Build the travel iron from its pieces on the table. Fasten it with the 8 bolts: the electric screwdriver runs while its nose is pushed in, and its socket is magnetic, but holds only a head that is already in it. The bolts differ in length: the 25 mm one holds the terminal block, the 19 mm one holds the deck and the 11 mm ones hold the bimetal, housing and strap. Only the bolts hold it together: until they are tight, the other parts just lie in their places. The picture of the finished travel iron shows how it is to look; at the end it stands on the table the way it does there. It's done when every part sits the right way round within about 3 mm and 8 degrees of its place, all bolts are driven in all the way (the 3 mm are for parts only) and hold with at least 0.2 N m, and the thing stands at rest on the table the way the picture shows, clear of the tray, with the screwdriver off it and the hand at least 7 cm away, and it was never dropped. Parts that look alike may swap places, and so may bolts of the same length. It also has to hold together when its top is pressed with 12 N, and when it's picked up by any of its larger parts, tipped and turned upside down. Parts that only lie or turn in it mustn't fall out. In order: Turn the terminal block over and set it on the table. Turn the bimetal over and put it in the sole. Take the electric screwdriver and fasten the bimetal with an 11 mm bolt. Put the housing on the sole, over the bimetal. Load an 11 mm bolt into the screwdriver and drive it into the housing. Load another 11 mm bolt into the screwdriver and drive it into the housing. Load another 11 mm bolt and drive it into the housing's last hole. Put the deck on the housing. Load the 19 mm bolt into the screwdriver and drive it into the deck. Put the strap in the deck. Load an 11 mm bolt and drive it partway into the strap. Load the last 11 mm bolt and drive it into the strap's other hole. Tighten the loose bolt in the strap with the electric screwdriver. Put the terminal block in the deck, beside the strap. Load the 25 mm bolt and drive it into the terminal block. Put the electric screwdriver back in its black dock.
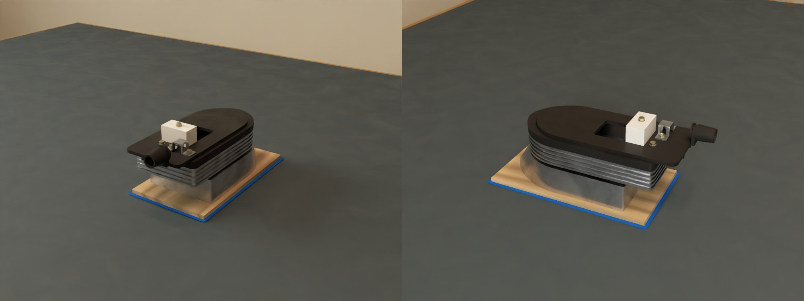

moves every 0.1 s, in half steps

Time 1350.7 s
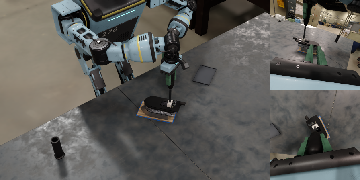C544 R526794574501600499443500418035e449750580 L523810633474503403403500526011e565804758

hold
hold
hold
hold
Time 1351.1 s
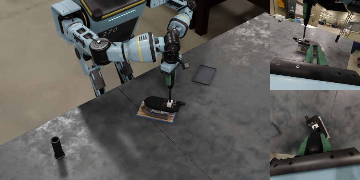C544 R526794574501600499443500418035e449750580 L523810633474503403403500526011e565804758

hold
hold
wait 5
Re548662542
hold
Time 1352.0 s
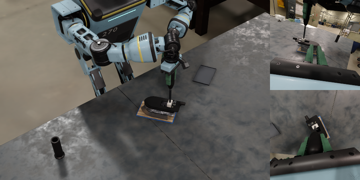C544 R526794575500600497445497416035e452754581 L522810633474503403403500526011e565805758

hold
hold
hold
R500510500
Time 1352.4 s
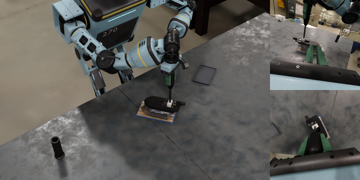C544 R526794574501600499444500417035e456769585 L522810633474503403403500526011e565804758

hold
hold
hold
hold
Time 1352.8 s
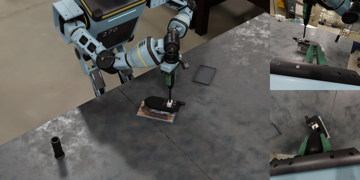C544 R526794574501600499443499418035e456770585 L523810633474503403403500526011e565805758

hold
hold
hold
hold
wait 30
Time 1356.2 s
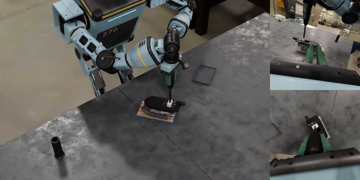C544 R526794574501600499443499418035e456770585 L522810633474503403403500526011e565805758

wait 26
R500508500
R500504500
R500498500
R498490500e495486495
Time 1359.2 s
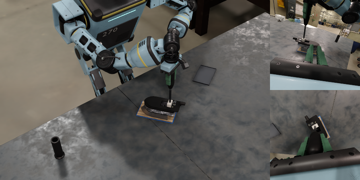C544 R526793574501600499443500418035e456769585 L523810633474503403403500526011e565805758

R492480497500502500500e488478488
R474470489500504500500e475474479
R455470482500506500500e459476469
R436478475500510500500e438484458
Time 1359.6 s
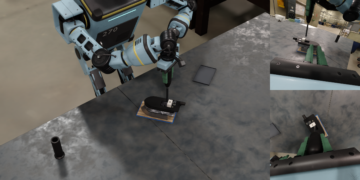C544 R521788572501600499441500419035e450764580 L523810633474503403403500526011e565804758

R423486466500512500500e423486454
R414488461502512500500e409478454
R412490462502514500500e403468459
R410494462500514502500e401462467
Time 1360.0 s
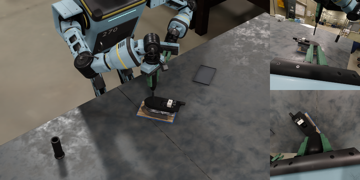C544 R503786564501600499433500426035e431760570 L523810633474503403403500526011e565804758

R410494462500514502500e400456476
R412494460502514500500e401454483
R410496460502514500500e404464491
R410494460500512500500
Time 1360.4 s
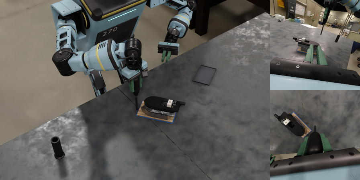C544 R483786555501600499426500433035e409751566 L523810633474503403403500526011e564804758

R410494460500512500500
R412494462500514500500e424498504
R412494462500514502500
R412494462500514502500
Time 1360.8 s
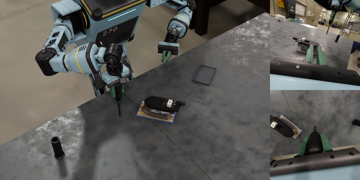C544 R463785546501600499419500441035e391751567 L523810633474503403403500526011e564804758

R412494460500514500500
R412494462500512500500
R410494464500514500500
R412496462500514500500
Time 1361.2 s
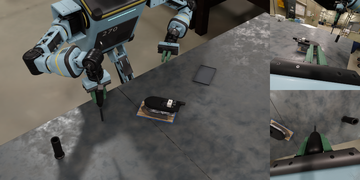C544 R443784538501600499413500450035e377752570 L523810633474503403403500526011e564804758

R412496460500514500500
R410494462500514502500e450494521
R410494462500514502500
R412494462500512500500
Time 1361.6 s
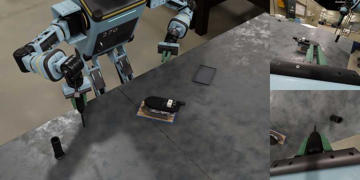C544 R423783529500600500409500459035e366752575 L522810633474503403403500526011e565805758

R414492461498512500500
R412496464498514500500
R416496465500514500500
R423496468500512500500
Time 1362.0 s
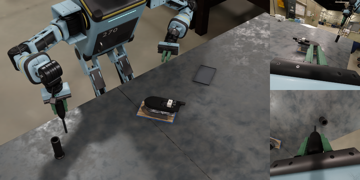C544 R404782520501600499405500469035e359753579 L523810633474503403403500526011e565805758

R438496472500510500500
R457496480e493492505
R476496489500504502500
R492496497
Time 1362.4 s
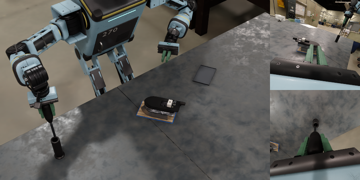C544 R394782516501600499403500474035e358752580 L523810633474503403403500526011e565804758

hold
hold
hold
R500498500
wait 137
R500500500
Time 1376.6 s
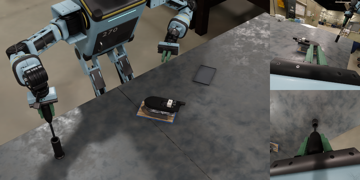C544 R394782516500600499403500474035e358752580 L523810633474503403403500526011e565804758

R500506500
R500514500
R500522500
R500532500
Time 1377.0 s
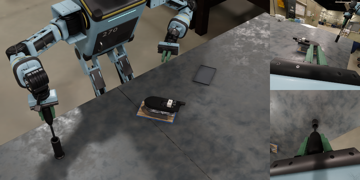C544 R394786516500600499403500474035e357753580 L523810633474503403403500526011e565804758

R500546500
R500554500
R500556500
R500558500
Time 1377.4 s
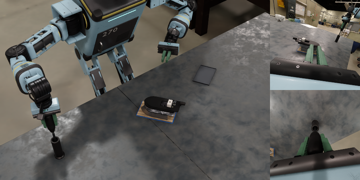C544 R394799515500600499403500474035e355756581 L523810633474503403403500526011e565804758

R500558500
R500552500
R500544502
R500534502
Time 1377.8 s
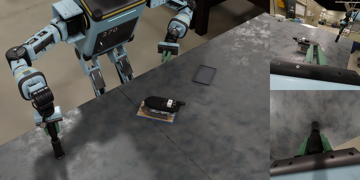C544 R394810515500600499403500474035e354759582 L523810633474503403403500526011e565804758

R500524500
R500516500
R500512500
R498508500
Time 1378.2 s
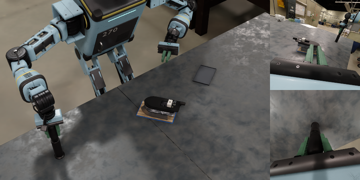C544 R394814515500600499403500474035e354760582 L523810633474503403403500526011e565804758

R500504502
R500502502
hold
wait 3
Re504544501
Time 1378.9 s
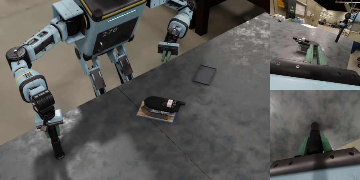C544 R393814515500600499403500474035e354760582 L523810633474503403403500526011e565804758

hold
R500504502500500498521
hold
hold
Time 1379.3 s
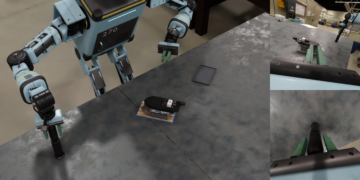C544 R394815516500600499403500474056e354765582 L523810633474503403403500526011e565804758

hold
hold
R500494500
R500484500
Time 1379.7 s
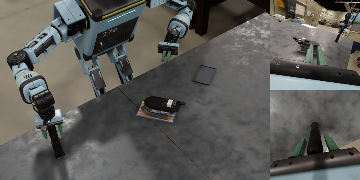C544 R394814516500600499403500474056e354765582 L523810633474503403403500526011e565804758

R500468500
R502454498
R500442498
R500436500
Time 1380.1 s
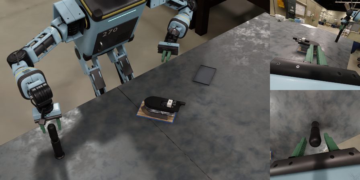C544 R393803515500600499403500474056e355764582 L523810633474503403403500526011e565804758

R498440500
R498450500
R500464500
R502476500
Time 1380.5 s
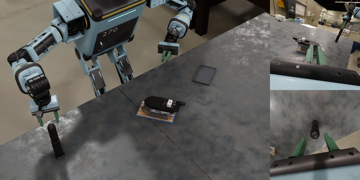C544 R393793515501600499403500474056e357761580 L523810633474503403403500526011e565804758

hold
R500498500
hold
R500500500
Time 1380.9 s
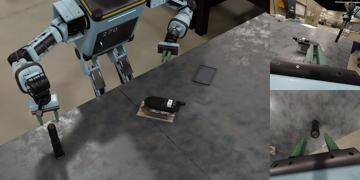C544 R394792515500600499403500474056e357761580 L523810633474503403403500526011e565804758

hold
hold
hold
hold
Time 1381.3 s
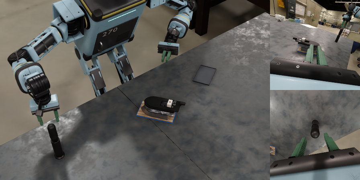C544 R394792515500600499403500474056e357761580 L523810633474503403403500526011e565804758

done
